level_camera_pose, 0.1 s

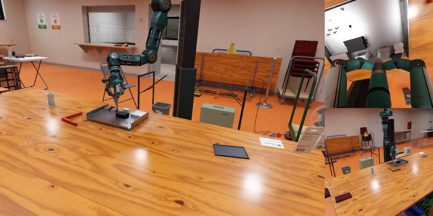R -271 377 1223, 2 100 1, -38 0 93, 24, tips 0 -21 134, 18 10 134, -17 10 134. Base. Camera 494, 2 34 94, 100 -5 0
R432594556502600501462500593024t500500500i500500500m500500500 B500500500

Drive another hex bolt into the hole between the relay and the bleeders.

R432595556502600500462500593009t501514489i486483485m507497496
